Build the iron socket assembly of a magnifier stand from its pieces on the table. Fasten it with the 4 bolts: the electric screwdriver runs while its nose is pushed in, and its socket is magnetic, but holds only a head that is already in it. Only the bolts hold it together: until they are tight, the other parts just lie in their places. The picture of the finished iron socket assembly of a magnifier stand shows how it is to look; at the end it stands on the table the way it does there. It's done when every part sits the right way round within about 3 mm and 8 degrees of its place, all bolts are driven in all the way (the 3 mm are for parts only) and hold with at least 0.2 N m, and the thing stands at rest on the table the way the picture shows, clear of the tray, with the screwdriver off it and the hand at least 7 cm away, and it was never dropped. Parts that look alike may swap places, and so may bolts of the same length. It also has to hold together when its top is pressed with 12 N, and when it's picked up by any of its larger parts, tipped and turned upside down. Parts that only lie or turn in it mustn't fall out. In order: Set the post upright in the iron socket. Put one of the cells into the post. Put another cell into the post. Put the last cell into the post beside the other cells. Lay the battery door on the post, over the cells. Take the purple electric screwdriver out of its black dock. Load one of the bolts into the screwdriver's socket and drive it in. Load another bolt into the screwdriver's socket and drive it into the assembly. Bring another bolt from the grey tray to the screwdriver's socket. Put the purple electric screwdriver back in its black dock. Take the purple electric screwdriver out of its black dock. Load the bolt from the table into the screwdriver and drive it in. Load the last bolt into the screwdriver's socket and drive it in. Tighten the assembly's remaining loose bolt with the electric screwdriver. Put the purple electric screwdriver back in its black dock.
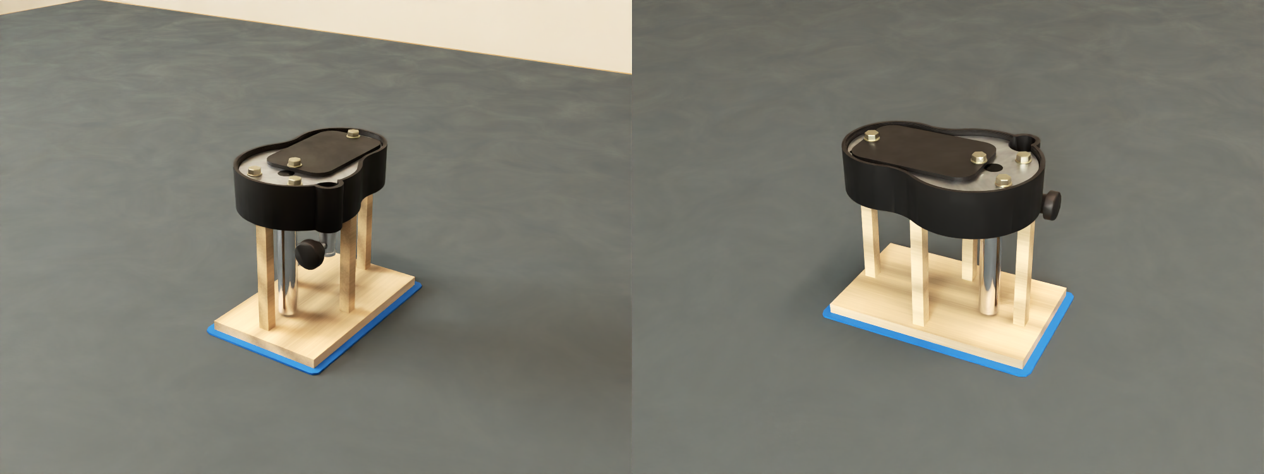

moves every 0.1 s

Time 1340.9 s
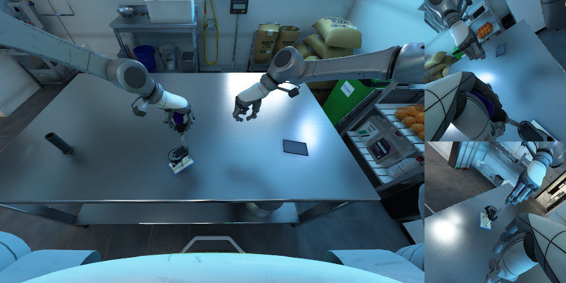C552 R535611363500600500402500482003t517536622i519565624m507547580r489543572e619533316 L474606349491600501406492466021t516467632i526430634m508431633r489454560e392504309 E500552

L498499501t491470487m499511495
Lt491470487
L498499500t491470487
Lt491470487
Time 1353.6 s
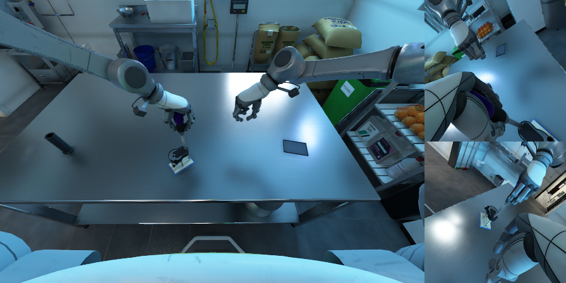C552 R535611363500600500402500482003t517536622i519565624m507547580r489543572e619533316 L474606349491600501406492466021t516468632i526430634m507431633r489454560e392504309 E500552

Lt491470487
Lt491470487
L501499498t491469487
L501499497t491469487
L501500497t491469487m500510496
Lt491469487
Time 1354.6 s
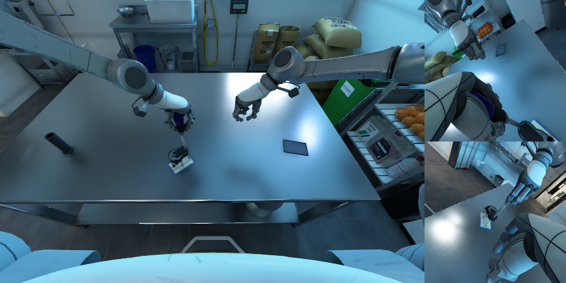C552 R535611363500600500402500482003t517536622i519565624m507547580r489543572e619533316 L474606349491600502406492466021t516467632i526430633m507431633r489454560e392503309 E500552

L498499501t491469487
L498499500t491470487
Lt491470487
Lt491470487
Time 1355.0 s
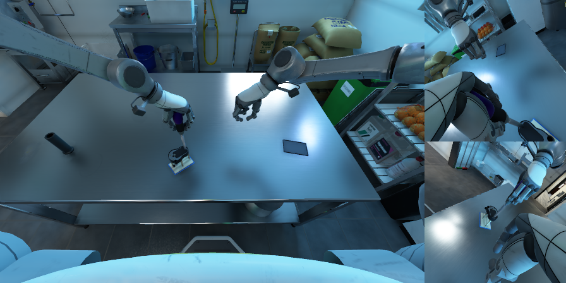C552 R535611363500600500402500482003t517536622i519565624m507547580r489543572e619533316 L473606349492600501406492466021t516467632i526430633m507431633r489454560e391505309 E500552

L501500498t491470487
Lt491470487
L501500498t491470487
Lt491470487
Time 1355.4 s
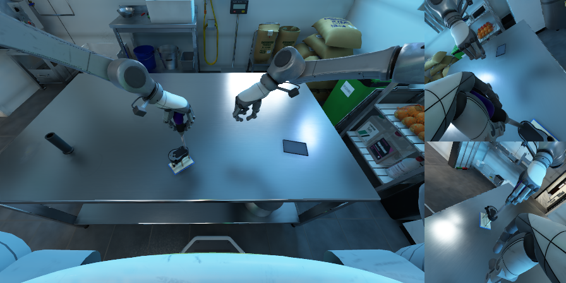C552 R535611363500600500402500482003t517536622i519565624m507547580r489543572e619533317 L474606349491600501406492466021t516467632i526430633m507431633r489454560e391504309 E500552

Lt491470487
Lt491470487
Lt491470487
Lt491470487
Lt491470487
Lt491470487
Lt491470487
Lt491470487
Lt491470487
Lt491470487
Lt491469487
Lt491469487i497515495
Lt491470487
Lt491470487
Lt491470487
Lt491469487
Lt491469487
Lt491470487
Lt491470487
Lt491470487
Lt491469487
Lt491469487
Lt491469487
Lt491470487
Lt491470487
Lt491470487
Lt491469487
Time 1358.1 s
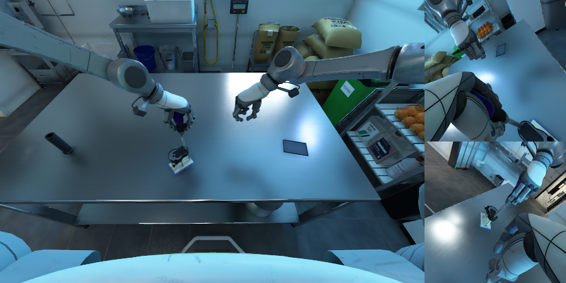C552 R535611363500600500402500482003t517536622i519565624m507547580r489543572e619533317 L474606349491600501406492466021t516467632i525430634m507431633r489454560e392504309 E500552

Lt491469487
Lt491469487
Lt491469487
Lt491470487
Lt491469487
Lt491469487
Lt491469487
Lt491469487
Lt491469487
Lt491469487
Lt491469487
Lt491469487
Lt491469487
Lt491469487
Lt491469487
Lt491469487
Lt491469487
Lt491469487
Lt491469487
Lt491469487
Lt491469487
Lt491469487
Lt491469487
Lt491469487
Lt491469487
Lt491469487
Lt491469487
Lt491469487
Lt491469487
Lt491469487
Lt491469487
Lt491469487
Lt491469487
Lt491469487
Lt491469487
Lt491469487
Lt491469487
Lt491469487
Lt491469487
Lt491469487
Lt491469487
Lt491469487
Lt491469487
Lt491469487
Lt491469487
Lt491469487
Lt491469487
Lt491469487
Lt491469487
Lt491469487i498515495
Lt491469487
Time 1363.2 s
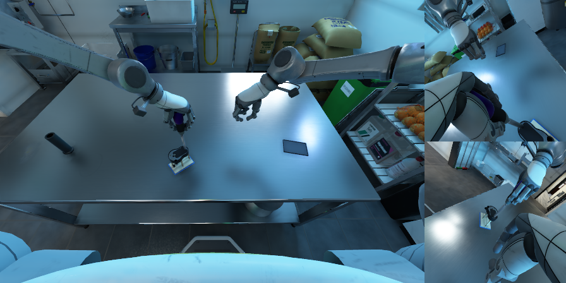C552 R535611363500600500402500482003t517536622i519565624m507547580r489543572e619533317 L474606349491600501406492466021t516467632i526430634m507431633r489454560e392504309 E500552

Lt491469486
Lt491469486
Lt491469486
Lt491469486
Lt491469487
Lt491469487m500511495
Lt491469487
Lt491469487
Lt491469487m499510496
Lt491469487
Lt491469487
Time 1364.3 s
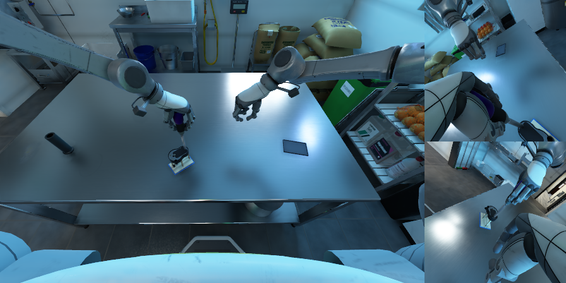C552 R535611363500600500402500482003t517536622i519565624m507547580r489543572e619533317 L474606349491600501406492466021t516467632i526430634m507431633r489454560e392504309 E500552

Lt491469486
Lt491469486
Lt491469486
Lt491469486
Lt491469486
Lt491469487
Lt491469487
Lt491469486
Lt491469486
Lt491469486
Lt491469487
Lt491469487
Lt491469486
Lt491469486
Lt491469486
Lt491469486
Lt491469486
Lt491469487
Lt491469487
Lt491469486
Lt491469486
Lt491469486
Lt491469486
Lt491469486
Lt491469486
Lt491469486
Lt491469487
Lt491469487
Lt491469486m500511495
Lt491469486
Lt491469487
Lt491469487m499510496
Lt491469487
Lt491469487
Lt491469486
Lt491469486
Lt491469486
Lt491469487
Lt491469487
Lt491469486
Lt491469486
Lt491469486
Lt491469487
Lt491469487
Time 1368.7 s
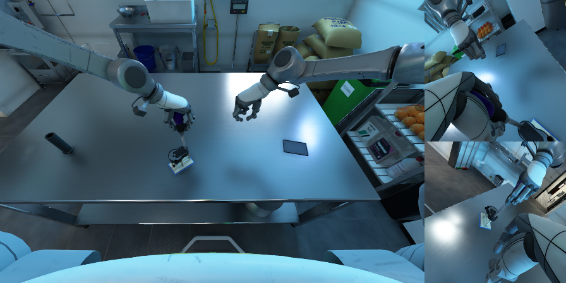C552 R535611363500600500402500482003t517536622i519565624m507547580r489543572e619533317 L474606349491600501406492466021t516467632i526430634m507431633r489454560e392504309 E500552

Lt491469486
Lt491469486
Lt491469486
Lt491469487
Lt491469487
Lt491469486
Lt491469486
Lt491469486
Lt491469487
Lt491469487
Lt491469486
Lt491469486
Lt491469486
Lt491469487
Lt491469487
Lt491469486
Lt491469486
Lt491469486
Lt491469487
Lt491469487
Lt491469486
Lt491469486
Lt491469486
Lt491469487
Lt491469487
Lt491469486
Lt491469486
Lt491469486
Lt491469487
Lt491469487
Lt491469486
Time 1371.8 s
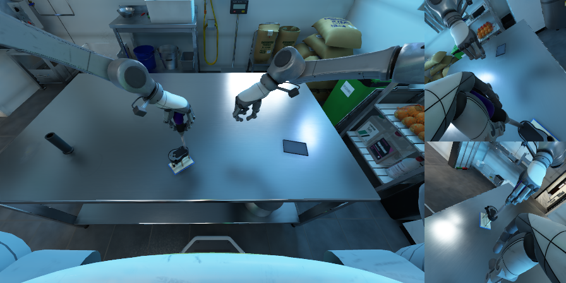C552 R535611363500600500402500482003t517536622i519565624m507547580r489543572e619533317 L474606349491600501406492466021t516467632i526430634m507431633r489454560e392504309 E500552

Lt491469486
Lt491469486
Lt491469487
Lt491469487
Lt491469486
Lt491469486
Lt491469486
Lt491469487
Lt491469487
Lt491469486
Lt491469486
Lt491469486
Lt491469487
Lt491469487
Lt491469486
Lt491469486
Lt491469486
Lt491469487
Lt491469487
Lt491469486
Lt491469486
Lt491469486
Lt491469487
Lt491469487
Lt491469486
Lt491469486
Lt491469486
Lt491469487
Lt491469487
Lt491469486
Lt491469486
Lt491469486
Lt491469487
Lt491469487
Lt491469486
Lt491469486
Lt491469486
Lt491469487
Lt491469487
Lt491469486
Lt491469486
Lt491469486
Lt491469487
Lt491469487
Lt491469486
Lt491469486
Lt491469486
Lt491469487
Lt491469487
Lt491469486
Lt491469486
Lt491469486
Lt491469487
Lt491469487
Lt491469486
Lt491469486
Lt491469486
Lt491469487
Lt491469487
Lt491469487
Lt491469486
Lt491469486
Lt491469486
Lt491469487
Lt491469487
Lt491469487
Lt491469486
Lt491469486
Lt491469486
Lt491469487
Lt491469487
Lt491469487
Lt491469486
Lt491469486
Lt491469486
Lt491469487
Lt491469487
Lt491469487
Lt491469486
Lt491469486
Lt491469486
Lt491469487
Lt491469487
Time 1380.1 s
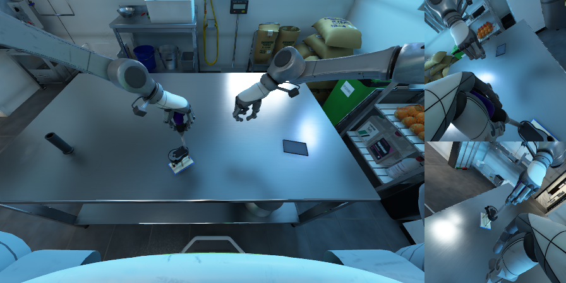C552 R535611363500600500402500482003t517536622i519565624m507547580r489543572e619533317 L474606349491600501406492466021t516467632i526430634m507431633r489454560e392504309 E500552

Lt491469486
Lt491469486
Lt491469486
Lt491469487
Lt491469487
Lt491469486i497515495
Lt491469486
Lt491469486
Lt491469487
Lt491469487
Lt491469487
Lt491469486
Lt491469486
Lt491469486
Lt491469487
Lt491469487
Lt491469486
Lt491469486
Lt491469486
Lt491469487
Lt491469487
Lt491469486
Lt491469486
Lt491469486
Lt491469487
Lt491469487
Lt491469486
Lt491469486
Lt491469486
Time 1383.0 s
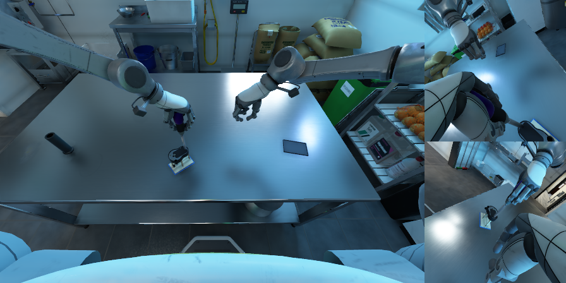C552 R535611363500600500402500482003t517536622i519565624m507547580r489543572e619533317 L474606349491600501406492466021t516467632i526430634m507431633r489454560e392504309 E500552

Lt491469486
Lt491469486
Lt491469487
Lt491469487
Lt491469486
Lt491469486
Lt491469486
Lt491469487
Lt491469487
Lt491469486
Lt491469486
Lt491469486
Lt491469486
Lt491469486
Lt491469486
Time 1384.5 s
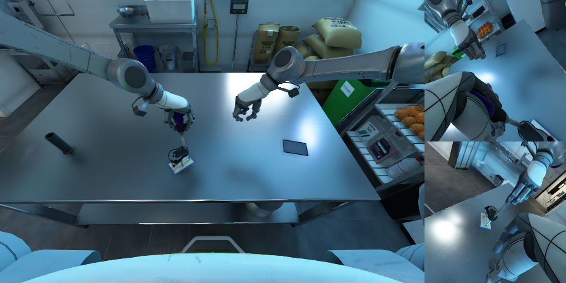C552 R535611363500600500402500482003t517536622i519565624m507547580r489543572e619533317 L474606349491600501406492466021t516467632i526430634m507431633r489454560e392504309 E500552

Lt491469486
Lt491469486
Lt491469486
Lt491469486
Lt491469486
Lt491469486
Lt491469486
Lt491469486
Lt491469486
Lt491469486
Lt491469486
Lt491469486
Lt491469486
Lt491469486
Lt491469486
Lt491469486
Lt491469486
Lt491469486
Lt491469486
Lt491469486
Lt491469486
Lt491469486
Lt491469486
Lt491469486
Lt491469486
Lt491469486
Lt491469486
Lt491469486
Lt491469486
Lt491469486
Lt491469486
Lt491469486
Lt491469486
Lt491469486
Lt491469486
Lt491469486
Lt491469486
Lt491469486
Lt491469486
Lt491469486
Lt491469486
Lt491469486
Lt491469486
Lt491469486
Lt491469486
Lt491469486
Lt491469486
Lt491469486
Lt491469486
Lt491469486
Lt491469486
L500500498t491469486
L501500498t491469486
L501500498t491469486
L501500498t491469486
L501499497t491469486
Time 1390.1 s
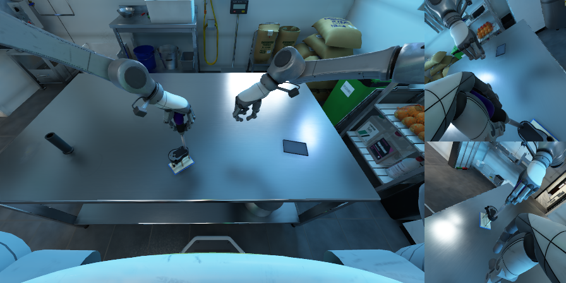C552 R535611363500600500402500482003t517536622i519565624m507547580r489543572e619533317 L474606349491600501406492466021t516467632i526430634m507431633r489454560e392504309 E500552

Lt491469486
L501499498t491469486
Lt491469486
Lt491469486
Lt491469486
Lt491469486
Lt491469486
Lt491469486
Lt491469486
Lt491469486
Lt491469486
Lt491469486
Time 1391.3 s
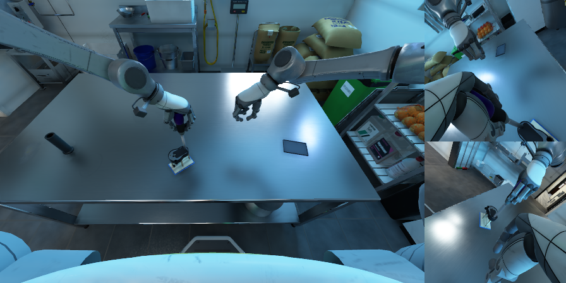C552 R535611363500600500402500482003t517536622i519565624m507547580r489543572e619533316 L474606348491600502406492466021t516467632i526430634m507431633r489454560e392503309 E500552

Lt491469486
Lt491469486
Lt491469486
Lt491469486
Lt491469486
Lt491469486
Lt491469486
Lt491469486
Lt491469486
Lt491469486
Lt491469486
Lt491469486
Lt491469486
Lt491469486
Lt491469486
Lt491469486
Lt491469486
Lt491469486
Lt491469486
Lt491469486
Lt491469486
Lt491469486
Lt491469486
Lt491469486
Lt491469486
Lt491469486
Lt491469486
Lt491469486
Lt491469486
Lt491469486
Lt491469486
Lt491469486
Lt491469486
Lt491469486
Lt491469486
Lt491469486
Lt491469486
Lt491469486
Lt491469486
Lt491469486
Lt491469486
Lt491469486
Lt491469486
Lt491469486
Lt491469486
Lt491469486
Lt491469486
Lt491469486
Lt491469486
Lt491469486
Lt491469486
Lt491469486
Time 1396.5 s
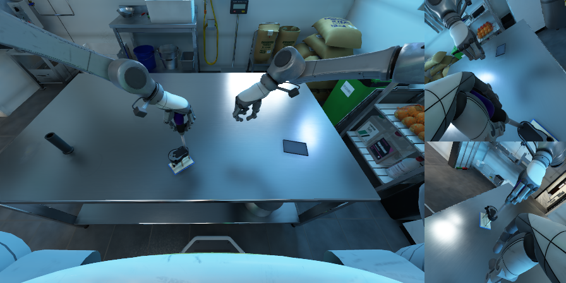C552 R535611363500600500402500482003t517536622i519565624m507547580r489543572e619533316 L474606348491600502406492466021t516467632i526430634m507431633r489454560e392503309 E500552

Lt491469486
Lt491469486
Lt491469486
Lt491469486
Lt491469486
Lt491469486
Lt491469486
Lt491469486
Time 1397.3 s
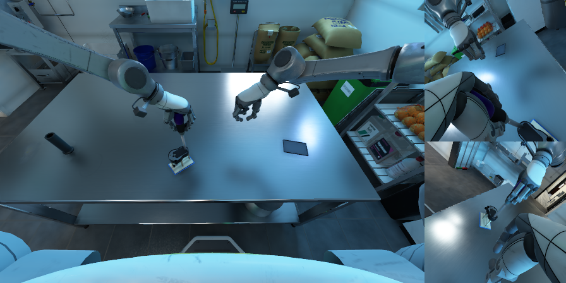C552 R535611363500600500402500482003t517536622i519565624m507547580r489543572e619533316 L474606348491600502406492466021t516467632i526430634m507431633r489454560e392503309 E500552

Lt491469486
Lt491469486
Lt491469486
Lt491469486
Lt491469486
Lt491469486
Lt491469486
Lt491469486
Lt491469486
Lt491469486
Lt491469486
Lt491469486
Lt491469486
Lt491469486
Lt491469486
Lt491469486
Lt491469486
Lt491469486
Lt491469486
Lt491469486
Lt491469486
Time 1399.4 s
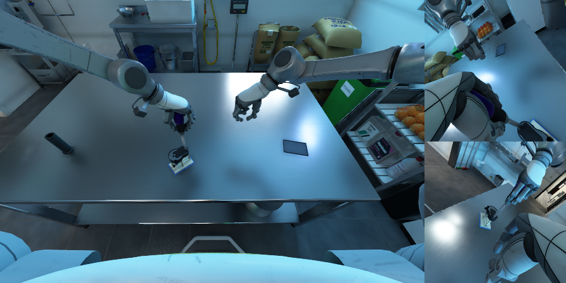C552 R535611363500600500402500482003t517536622i519565624m507547580r489543572e619533316 L474606348491600502406492466021t516467632i526430634m507431633r489454560e392503309 E500552

Lt491469486i498514495
Lt491469486
Lt491469486
Lt491469486
Lt491469486
Lt491469486
Lt491469486
Lt491469486
Lt491469486
Lt491469486
Lt491469486
Lt491469486
Lt491469486
Lt491469486
Lt491469486
Lt491469486
Lt491469486
Lt491469486
Lt491469486
L501499498t491469486
Lt491469486
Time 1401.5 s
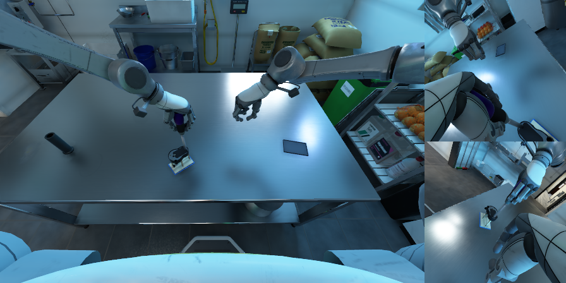C552 R535611363500600500402500482003t517536622i519565624m507547580r489543572e619533316 L474606348491600502406492466021t516467632i526430634m507431633r489454560e392503309 E500552

Lt491469486
L501499497t491469486
Lt491469486
Lt491469486
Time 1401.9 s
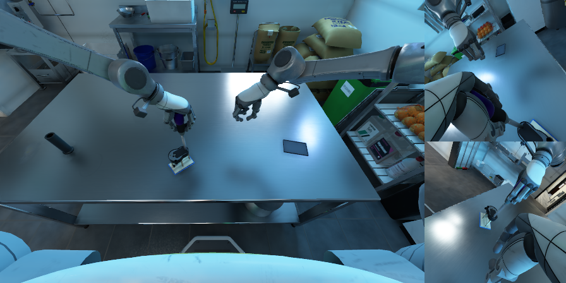C552 R535611363500600500402500482003t517536622i519565624m507547580r489543572e619533316 L474606348491600502406492466021t516467632i526430634m507431633r489454560e393503309 E500552

Lt491469486
Lt491469486
Lt491469486
Lt491469486
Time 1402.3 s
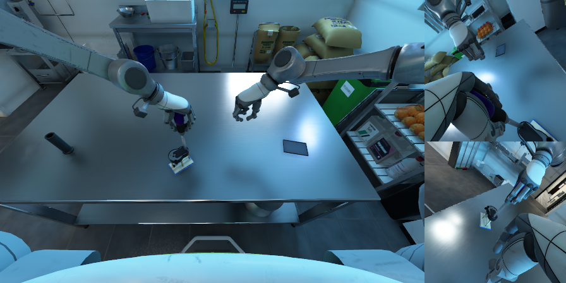C552 R535611363500600500402500482003t517536622i519565624m507547580r489543572e619533316 L474606348491600502406492466021t516467632i526430634m507431633r489454560e393503309 E500552

Lt491469486
Lt491469486
Lt491469486
Lt491469486
Lt491469486
Lt491469486
Lt491469486
Lt491469486
Lt491469486
Lt491469486
Lt491469486
Lt491469486
Lt491469486
Lt491469486
Lt491469486
Lt491469486
Lt491469486
Lt491469486
Lt491469486
Lt491469486
Lt491469486
Lt491469486
Lt491469486
Lt491469486
Lt491469486
Lt491469486
Lt491469486
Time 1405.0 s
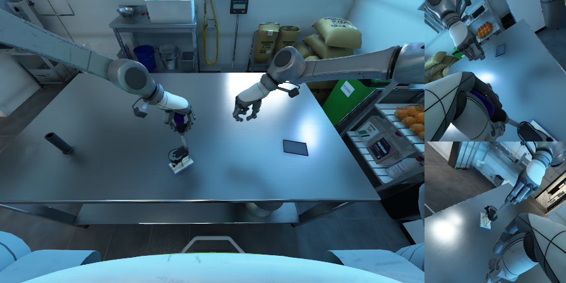C552 R535611363500600500402500482003t517536622i519565624m507547580r489543572e619533316 L474606348491600502406492466021t516467632i526430634m507431633r489454560e393503309 E500552

Lt491469486
Lt491469486
Lt491469486
Lt491469486
Lt491469486
Lt491469486
Lt491469486
Lt491469486
Lt491469486
Lt491469486
Lt491469486
Lt491469486
Lt491469486
Lt491469486
Lt491469486
Lt491469486
Lt491469486
Lt491469486
Lt491469486
Lt491469486
Lt491469486
Lt491469486
Lt491469486
Lt491469486
Lt491469486
Lt491469486
Lt491469486
Lt491469486
Lt491469486
Lt491469486
Lt491469486
Lt491469486
Lt491469486
Lt491469486
Lt491469486
Lt491469486
Lt491469486
Lt491469486
Lt491469486
Lt491469486
Lt491469486
Lt491469486
Lt491469486
Lt491469486
Lt491469486
Lt491469486
Lt491469486
Lt491469486
Lt491469486
Lt491469486
Lt491469486
Lt491469486
Lt491469486
Lt491469486
Lt491469486
Lt491469486
Lt491469486
Lt491469486
Lt491469486
Lt491469486
Lt491469486
Lt491469486
Lt491469486
Lt491469486
Lt491469486
Lt491469486
Lt491469486
Lt491469486
Lt491469486
Lt491469486
Lt491469486
Lt491469486
Lt491469486
Lt491469486
Lt491469486
Lt491469486
Lt491469486
Lt491469486
Lt491469486
Lt491469486
Lt491469486
Lt491469486
Lt491469486
Lt491469486
